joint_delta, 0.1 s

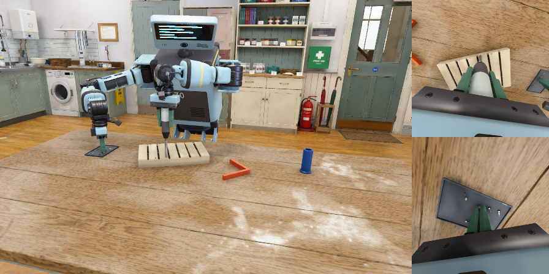R joints 99 49 -83 95 76 -83 99, 528 -285 15, 0 0 -100, 80 60 0, 2. L joints 125 15 -90 70 95 -93 56, 596 72 192, 0 -1 -100, 0 -100 1, 35. Torso joints 376. Base. Camera 1623 489 491, -93 -22 -31, -24 97 2

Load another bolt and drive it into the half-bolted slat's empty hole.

R499500500499500500499499 L500495500496501497501490 B500500500
